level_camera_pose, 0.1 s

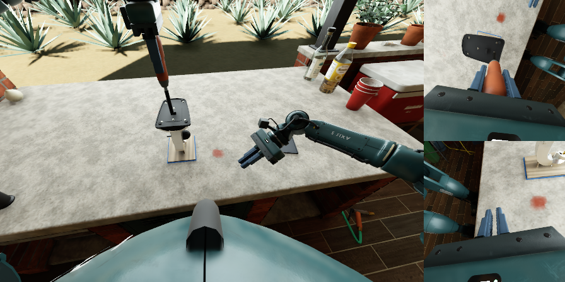R 107 448 318, -73 64 -25, -32 1 95, 10. L -130 159 411, 3 100 0, 13 0 -99, 34. Base. Camera 533, 0 73 68, 100 0 0
R527612329427564475468501595010 L468540353503600500513500401034 B500500500

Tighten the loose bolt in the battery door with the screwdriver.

L468541353502600500513500401000
